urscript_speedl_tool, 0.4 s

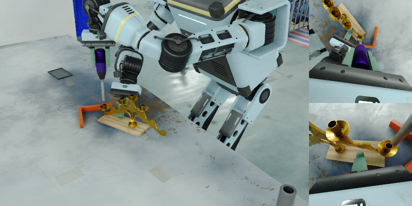R -126 661 1110, -18 70 -70, -97 0 25, 0. L -190 460 1127, 0 100 0, -100 0 -5, 36. Base. Camera 1442, 0 48 88, 100 -1 0

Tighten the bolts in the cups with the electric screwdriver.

speedl(in_tool([0.000, 0.000, 0.000, 0.00, 0.00, 0.00]), a=5) # right
rq_move(255) # right
speedl(in_tool([0.000, 0.000, 0.000, 0.00, 0.00, 0.00]), a=5) # left
rq_move(254) # left
set_base([0.000, 0.000, 0.000])
